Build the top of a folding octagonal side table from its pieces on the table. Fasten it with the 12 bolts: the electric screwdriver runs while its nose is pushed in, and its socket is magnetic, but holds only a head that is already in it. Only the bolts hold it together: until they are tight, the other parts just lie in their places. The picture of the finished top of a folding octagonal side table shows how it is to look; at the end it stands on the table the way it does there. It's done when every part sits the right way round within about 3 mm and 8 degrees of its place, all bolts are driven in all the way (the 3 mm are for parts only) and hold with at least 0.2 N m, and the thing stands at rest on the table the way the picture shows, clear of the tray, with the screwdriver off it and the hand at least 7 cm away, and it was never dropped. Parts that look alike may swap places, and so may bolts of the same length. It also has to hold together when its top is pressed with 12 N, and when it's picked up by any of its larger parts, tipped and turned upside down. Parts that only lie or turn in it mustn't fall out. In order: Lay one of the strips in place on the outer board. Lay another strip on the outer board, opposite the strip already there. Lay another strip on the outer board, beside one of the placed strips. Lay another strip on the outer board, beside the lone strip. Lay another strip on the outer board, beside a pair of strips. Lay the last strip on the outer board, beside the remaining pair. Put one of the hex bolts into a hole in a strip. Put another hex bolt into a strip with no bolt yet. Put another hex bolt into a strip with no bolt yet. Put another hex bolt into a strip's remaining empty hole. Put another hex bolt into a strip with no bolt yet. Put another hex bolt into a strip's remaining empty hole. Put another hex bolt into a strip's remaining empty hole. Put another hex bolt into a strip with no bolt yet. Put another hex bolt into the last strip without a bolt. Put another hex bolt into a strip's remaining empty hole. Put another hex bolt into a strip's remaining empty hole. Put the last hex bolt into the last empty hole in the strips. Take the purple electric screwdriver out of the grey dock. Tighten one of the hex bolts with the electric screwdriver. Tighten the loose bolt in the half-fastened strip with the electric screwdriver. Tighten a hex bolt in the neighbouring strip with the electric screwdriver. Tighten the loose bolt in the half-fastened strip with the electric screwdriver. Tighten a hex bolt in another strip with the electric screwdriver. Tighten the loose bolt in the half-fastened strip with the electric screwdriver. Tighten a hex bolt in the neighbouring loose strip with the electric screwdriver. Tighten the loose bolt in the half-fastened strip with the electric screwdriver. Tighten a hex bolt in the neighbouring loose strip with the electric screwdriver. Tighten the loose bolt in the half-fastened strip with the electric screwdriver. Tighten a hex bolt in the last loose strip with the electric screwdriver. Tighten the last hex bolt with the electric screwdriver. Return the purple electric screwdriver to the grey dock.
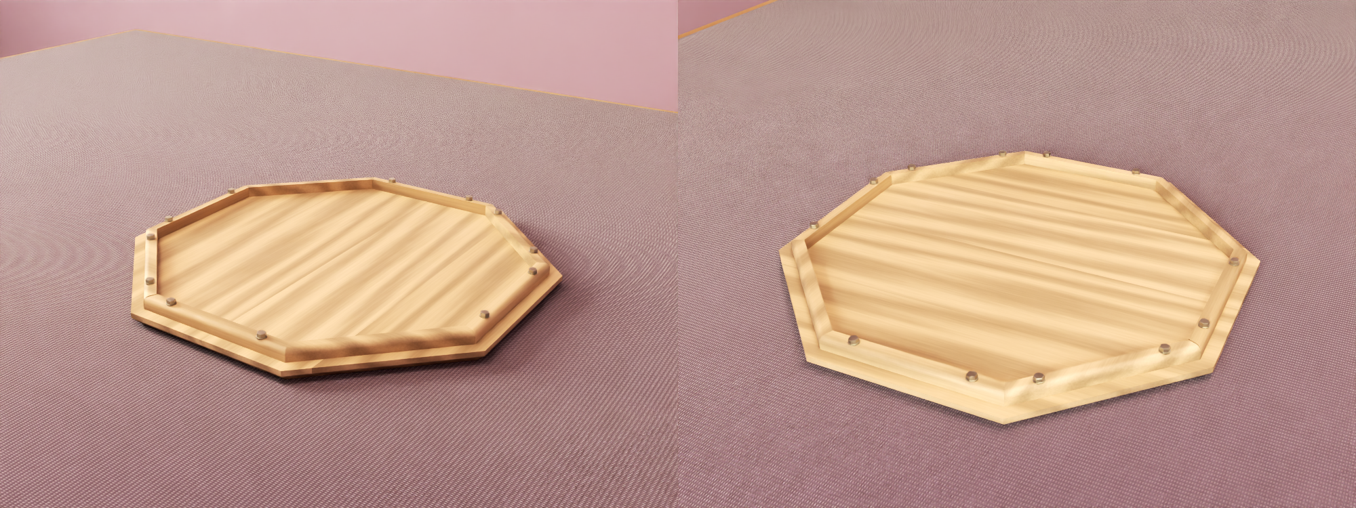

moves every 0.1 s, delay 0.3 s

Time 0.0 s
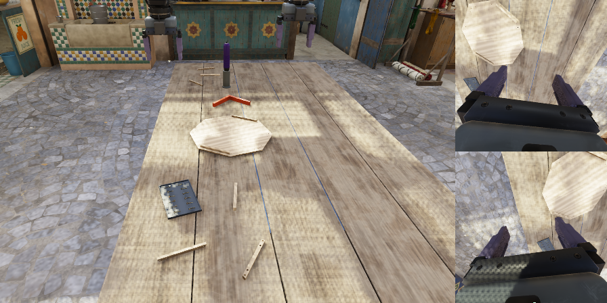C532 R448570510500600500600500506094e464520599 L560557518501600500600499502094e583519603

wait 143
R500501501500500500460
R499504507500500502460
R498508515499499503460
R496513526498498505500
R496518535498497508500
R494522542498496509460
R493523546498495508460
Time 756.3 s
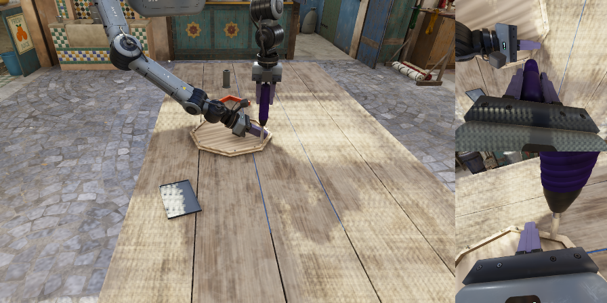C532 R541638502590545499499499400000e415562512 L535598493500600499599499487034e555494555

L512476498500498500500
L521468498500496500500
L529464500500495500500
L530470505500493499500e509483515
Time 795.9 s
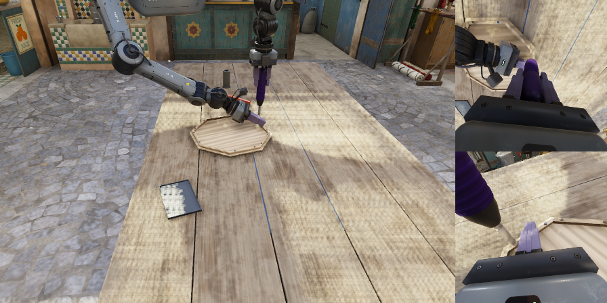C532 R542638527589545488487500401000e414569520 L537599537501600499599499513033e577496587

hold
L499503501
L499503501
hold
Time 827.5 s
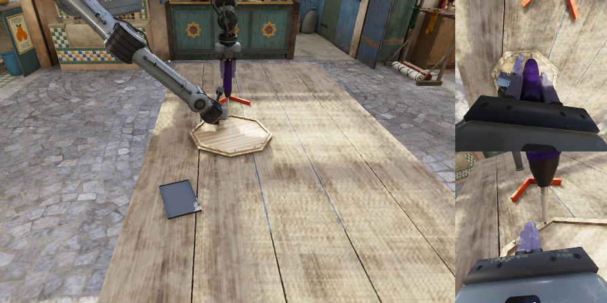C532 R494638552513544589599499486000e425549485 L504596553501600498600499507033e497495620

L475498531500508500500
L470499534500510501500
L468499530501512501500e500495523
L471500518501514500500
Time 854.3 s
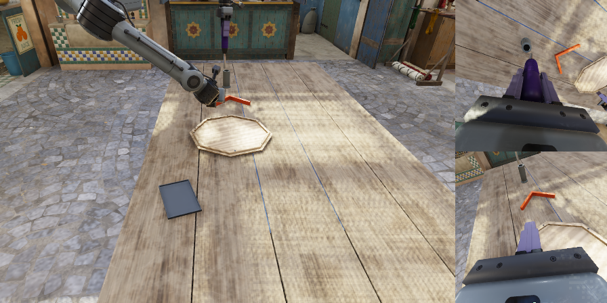C532 R492613537513545588599499486000e419528464 L500576652498599488524489404033e450501712

L503496501503507499500e505489497
Re499502498 L501496501503508500500e506491496
L503496500503508499500e506489496
L502498499503507500500e506491496
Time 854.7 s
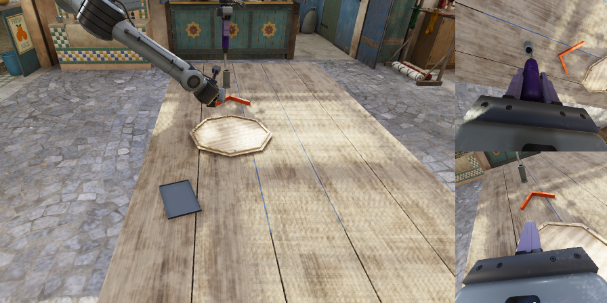C532 R492613537513545588599499486000e419528464 L500577653498600493515493401033e452498711

L502496500502505499500e504489496
Le502491498
Re500499501 L501498500500501500500e501492499
L501500500
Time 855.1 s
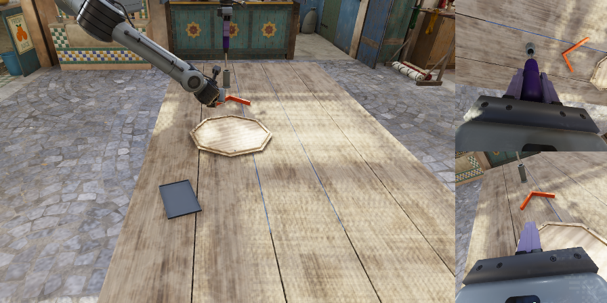C532 R492613537512545588599499486000e419529464 L501576653498600497504498400033e454495709

L500499500500500500500
hold
hold
hold
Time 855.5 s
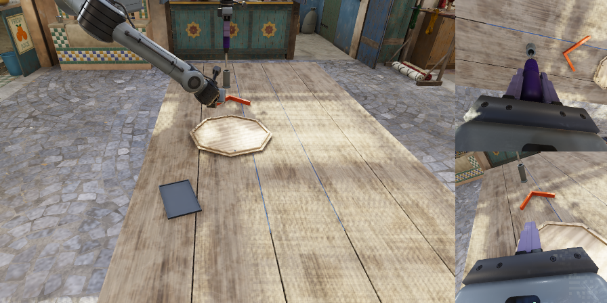C532 R492614537512545588599500486000e419529464 L501576653497600498502498400033e455493708

hold
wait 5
L501501500e500497499
L501503501
L502505502e502495499
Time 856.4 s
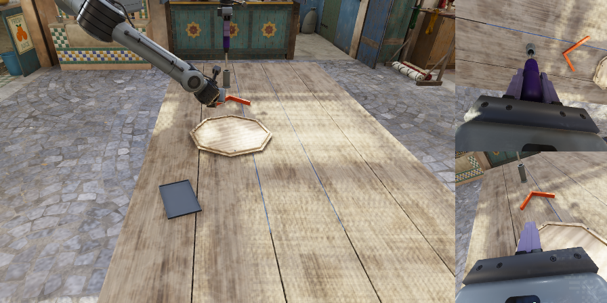C532 R492613537512545588599500486000e419529464 L501576653498600498502498400033e455492708

L502508502e503493498
L502512501e503493497
L500514500e504492495
L500516500e506491494
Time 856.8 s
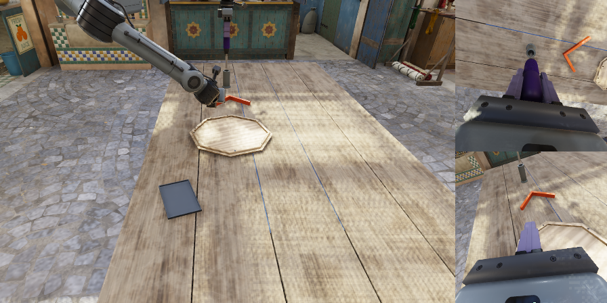C532 R491613537512545588599500486000e419529464 L501577653498600498502498400033e455491708

L501519499e508493494
L501521499
L500523500
L499520500
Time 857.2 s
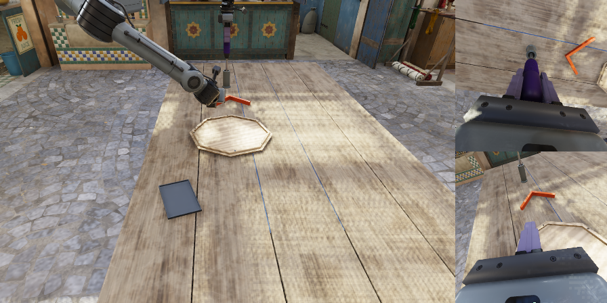C532 R491613537512545588599500486000e419529464 L501584653498600498502498400033e457488706

L500514501
L501509501
L501505500
L501503499
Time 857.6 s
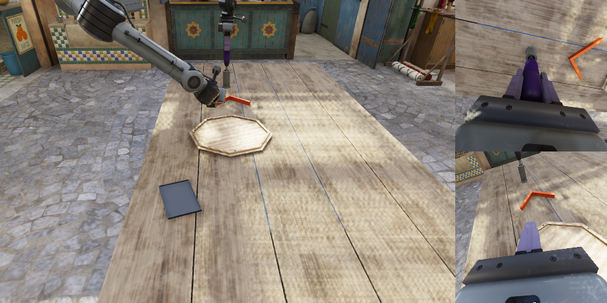C532 R491613537512545588599500486000e419529464 L501595653498600498502498400033e460490705

L501504500
L501504500
L500503500e500506501
L500504500
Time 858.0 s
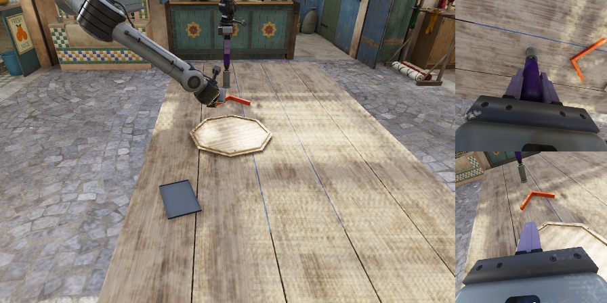C532 R492613537512545588599500486000e419529464 L502598653498600498502498400033e462491704

L500505499
L501504500
L501502500
hold
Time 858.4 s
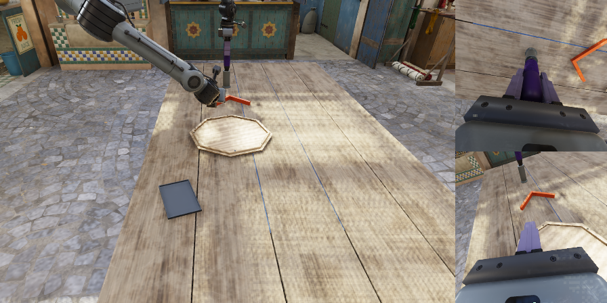C532 R492613537512545588599500486000e419529464 L502600653498600498502498400033e462492704

hold
hold
hold
hold
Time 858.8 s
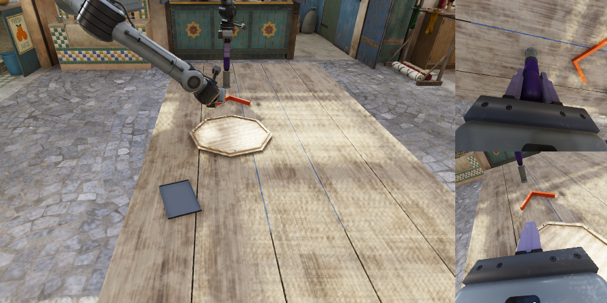C532 R491613537512545588599500486000e419529464 L501602653498600498502498400033e463492703

L501500501500500499531
hold
hold
hold
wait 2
